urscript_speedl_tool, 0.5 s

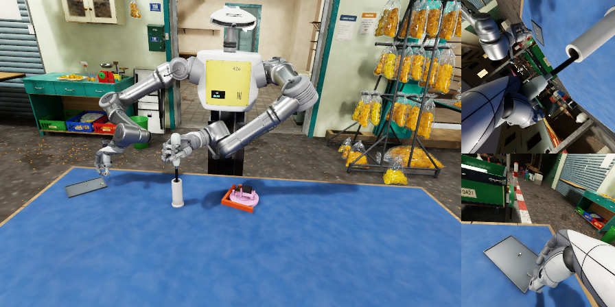R -532 580 955, -15 95 -28, -82 4 58, 0, tips 18 39 122, 19 64 124, 7 47 80, -11 44 71. L -190 395 765, -29 6 -96, 95 -13 -29, 0, tips 19 -52 133, 17 -66 134, 7 -43 80, -10 -39 76. Base. Camera 628, 2 43 90, 100 -5 0

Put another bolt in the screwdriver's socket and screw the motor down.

speedl(in_tool([0.000, 0.000, 0.000, 0.00, 0.00, 0.00]), a=5) # right
rq_move(255) # right
set_thumb([0.000, 0.000, 0.000]) # right
set_index([0.000, 0.000, 0.000]) # right
set_middle([0.000, 0.000, 0.000]) # right
set_ring([0.000, 0.000, 0.000]) # right
speedl(in_tool([-0.165, 0.029, 0.050, -0.11, 0.01, -0.02]), a=5) # left
rq_move(254) # left
set_thumb([0.000, 0.000, 0.000]) # left
set_index([0.000, 0.002, 0.000]) # left
set_middle([0.000, 0.000, 0.000]) # left
set_ring([0.000, 0.000, -0.002]) # left
set_base([0.000, 0.000, 0.000])
